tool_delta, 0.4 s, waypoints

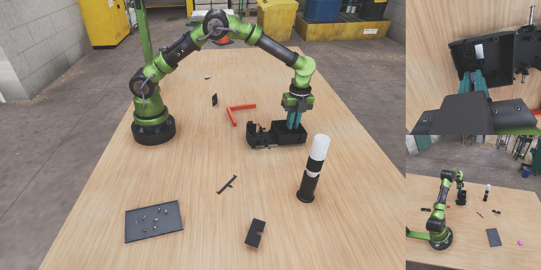R 302 536 758, -2 100 -1, -100 -2 -7, 12. Camera 579, -3 60 80, 100 5 0

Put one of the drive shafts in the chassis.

R500500500501500499515
